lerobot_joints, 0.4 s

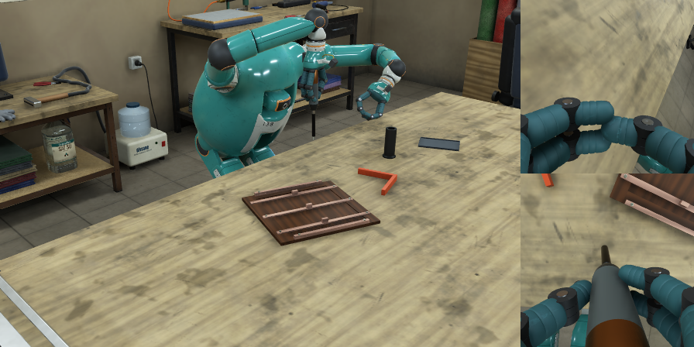R joints 140 71 -77 97 -64 105 -35, 489 -184 280, 0 0 -100, 8 -100 0, 20, tips 0 -19 145, 12 17 146, -12 20 147. L joints 62 87 -28 118 -51 59 -95, 437 157 118, -3 -78 -63, -64 -47 61, 0, tips 0 5 129, 12 -4 130, -12 -4 131. Torso joints 342. Base. Camera 1660 -1545 813, -66 63 -41, 69 72 -1
{"right_j1.pos": 139.7, "right_j2.pos": 71.3, "right_j3.pos": -76.6, "right_j4.pos": 96.8, "right_j5.pos": -64.0, "right_j6.pos": 105.0, "right_j7.pos": -34.8, "right_grip.pos": 16, "right_thumb_x.pos": 0.0, "right_thumb_y.pos": -18.8, "right_thumb_z.pos": 144.6, "right_index_x.pos": 11.5, "right_index_y.pos": 16.9, "right_index_z.pos": 146.4, "right_middle_x.pos": -11.5, "right_middle_y.pos": 19.7, "right_middle_z.pos": 146.5, "left_j1.pos": 61.9, "left_j2.pos": 87.1, "left_j3.pos": -28.1, "left_j4.pos": 118.0, "left_j5.pos": -51.4, "left_j6.pos": 58.8, "left_j7.pos": -95.0, "left_grip.pos": 0, "left_thumb_x.pos": 0.0, "left_thumb_y.pos": 4.8, "left_thumb_z.pos": 128.8, "left_index_x.pos": 11.5, "left_index_y.pos": -3.9, "left_index_z.pos": 130.1, "left_middle_x.pos": -11.5, "left_middle_y.pos": -4.2, "left_middle_z.pos": 130.7, "t1.pos": 342.4, "forward.pos": 0.0, "left.pos": 0.0, "turn_left.pos": 0.0}

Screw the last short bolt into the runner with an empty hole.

{"right_j1.pos": 134.5, "right_j2.pos": 82.2, "right_j3.pos": -75.5, "right_j4.pos": 97.3, "right_j5.pos": -67.9, "right_j6.pos": 106.8, "right_j7.pos": -46.4, "right_grip.pos": 4, "right_thumb_x.pos": 0.0, "right_thumb_y.pos": -1.6, "right_thumb_z.pos": 137.5, "right_index_x.pos": 11.5, "right_index_y.pos": 5.1, "right_index_z.pos": 141.9, "right_middle_x.pos": -11.5, "right_middle_y.pos": 3.7, "right_middle_z.pos": 140.5, "left_j1.pos": 72.7, "left_j2.pos": 89.9, "left_j3.pos": -32.6, "left_j4.pos": 122.4, "left_j5.pos": -62.1, "left_j6.pos": 68.8, "left_j7.pos": -81.3, "left_grip.pos": 0, "left_thumb_x.pos": 0.0, "left_thumb_y.pos": 3.6, "left_thumb_z.pos": 128.4, "left_index_x.pos": 11.5, "left_index_y.pos": -3.5, "left_index_z.pos": 129.8, "left_middle_x.pos": -11.5, "left_middle_y.pos": -2.8, "left_middle_z.pos": 130.1, "t1.pos": 342.4, "forward.pos": 0.0, "left.pos": 0.0, "turn_left.pos": 0.0}
